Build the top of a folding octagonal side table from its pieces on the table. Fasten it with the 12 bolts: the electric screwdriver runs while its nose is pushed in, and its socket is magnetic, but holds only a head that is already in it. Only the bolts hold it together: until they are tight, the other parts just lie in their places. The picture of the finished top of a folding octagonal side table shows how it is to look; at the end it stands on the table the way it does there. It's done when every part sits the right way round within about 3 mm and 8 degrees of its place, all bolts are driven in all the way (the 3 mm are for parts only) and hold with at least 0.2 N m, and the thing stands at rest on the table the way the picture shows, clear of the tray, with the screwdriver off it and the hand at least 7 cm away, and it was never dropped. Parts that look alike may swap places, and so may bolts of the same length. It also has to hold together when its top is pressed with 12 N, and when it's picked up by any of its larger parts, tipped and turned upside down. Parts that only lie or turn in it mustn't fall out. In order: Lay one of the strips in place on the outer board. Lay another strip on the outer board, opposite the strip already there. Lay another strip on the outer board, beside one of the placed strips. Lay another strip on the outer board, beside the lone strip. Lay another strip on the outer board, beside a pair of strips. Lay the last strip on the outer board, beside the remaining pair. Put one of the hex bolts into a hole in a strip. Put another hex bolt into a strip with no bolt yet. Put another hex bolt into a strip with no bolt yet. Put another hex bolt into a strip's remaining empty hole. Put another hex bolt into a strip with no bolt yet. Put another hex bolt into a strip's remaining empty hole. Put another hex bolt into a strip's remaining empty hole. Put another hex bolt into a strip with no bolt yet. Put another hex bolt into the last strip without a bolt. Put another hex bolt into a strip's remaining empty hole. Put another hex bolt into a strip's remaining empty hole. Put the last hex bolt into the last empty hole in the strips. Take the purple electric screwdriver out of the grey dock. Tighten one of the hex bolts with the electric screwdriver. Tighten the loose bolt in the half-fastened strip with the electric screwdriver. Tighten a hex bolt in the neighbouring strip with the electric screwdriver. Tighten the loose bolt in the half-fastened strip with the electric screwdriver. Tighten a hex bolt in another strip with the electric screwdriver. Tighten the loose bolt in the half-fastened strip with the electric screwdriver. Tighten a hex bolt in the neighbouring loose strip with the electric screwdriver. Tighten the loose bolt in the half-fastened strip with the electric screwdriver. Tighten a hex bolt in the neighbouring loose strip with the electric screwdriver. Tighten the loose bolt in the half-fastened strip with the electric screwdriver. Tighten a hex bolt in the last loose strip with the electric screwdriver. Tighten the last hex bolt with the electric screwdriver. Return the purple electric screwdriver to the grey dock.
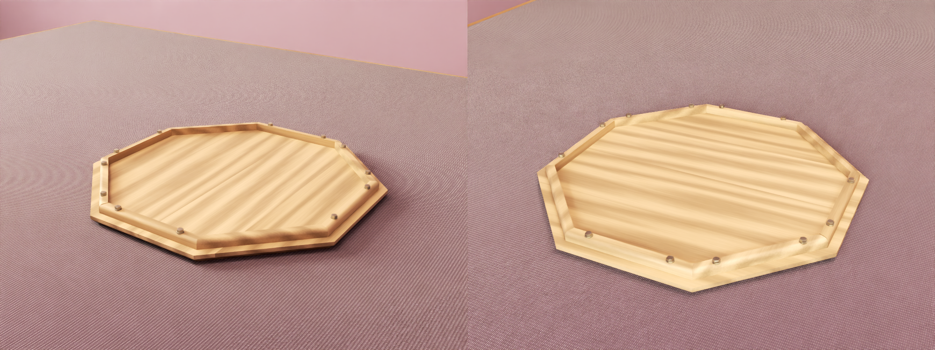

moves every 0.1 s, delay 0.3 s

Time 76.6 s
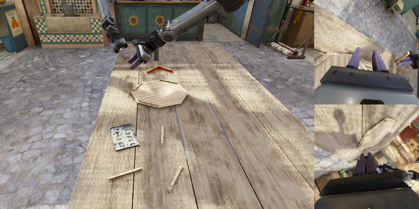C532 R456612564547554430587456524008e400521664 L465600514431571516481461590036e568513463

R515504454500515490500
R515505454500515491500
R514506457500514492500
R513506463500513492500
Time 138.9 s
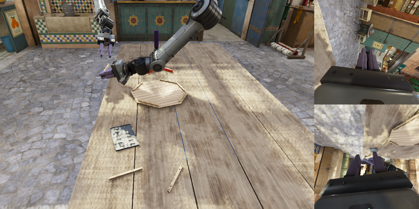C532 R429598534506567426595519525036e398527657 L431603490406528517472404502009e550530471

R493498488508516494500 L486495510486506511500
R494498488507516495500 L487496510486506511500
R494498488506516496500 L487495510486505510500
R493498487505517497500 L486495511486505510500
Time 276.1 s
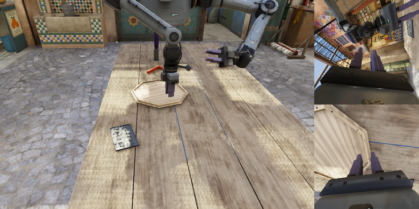C532 R518628483500600500536500407026e459515488 L560576486407479470504577436026e652539562

R500466500e501466497 L500466500e497464502
R500467500e501467496 L500468500e496465502
R499470500e501470496 L500471500e496468503
R499474500e502473495 L499474500e496471503
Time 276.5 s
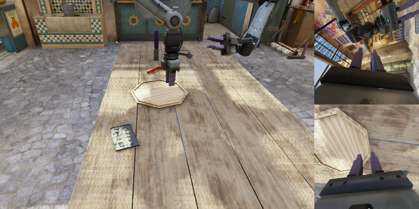C532 R518613483500600500536500407026e459499489 L560560486407480469504577436026e653524561

R500478500e502477494 L500478500e495475503
R500483500e502482494 L500482500e495479503
R500488500e502487494 L500488500e495485503
R500493500e502493494 L499494500e496491503
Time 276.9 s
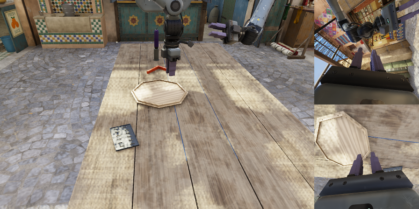C532 R518600483500600500536500407026e458486490 L560548486407480469504577436026e653510561

Le496495503
hold
hold
R500500501
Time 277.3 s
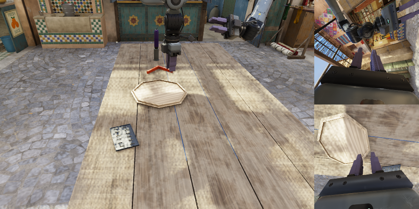C532 R518595483500600500536500407026e459480489 L560543486407479470504577436026e653504561

hold
hold
B500499502
B499496514
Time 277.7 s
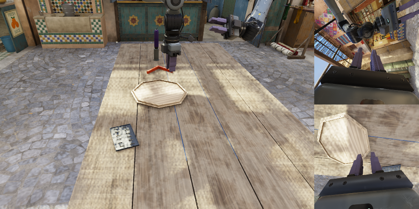C532 R518596483500600500536500407026e459479489 L560543486407479470504577436026e652504561

B499491532
B498486547
B498484554
B498485552
B499488541
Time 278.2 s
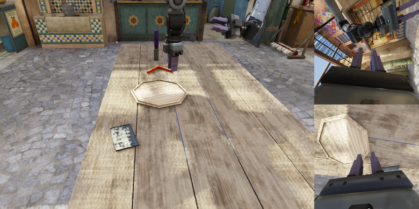C532 R521596483500600500540500408026e462479487 L563543489409479465507577436026e652504568

B499493524
B499497512
B498496517
B497492533
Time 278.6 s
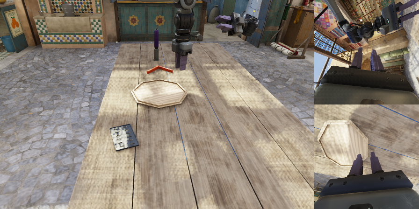C532 R531596486500600500553500416026e472479480 L571543498415479452517577438026e647504590

B496487548
B495485555
L500500500 B495486553
B496489542
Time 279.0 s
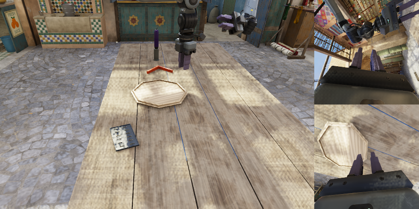C532 R535595488500600500559500419026e476479479 L574543503418479446521577439026e644504600

B498494525
B499497512
B497496516
B494493533
